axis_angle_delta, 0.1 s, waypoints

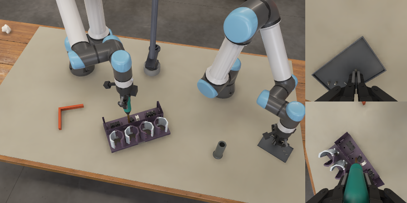R 406 -39 970, -1 0 -100, -100 8 1, 36. L 370 698 790, -3 7 -100, -90 -43 0, 2. Camera 1122 219 2011, -58 -11 -81, -19 98 0

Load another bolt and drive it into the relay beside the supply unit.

right position: 0.0 0.0 -0.2; rotation: 0.36 -0.04 -0.93 0.9; gripper: 2.6
left position: 0.0 0.0 0.1; gripper: 0.0
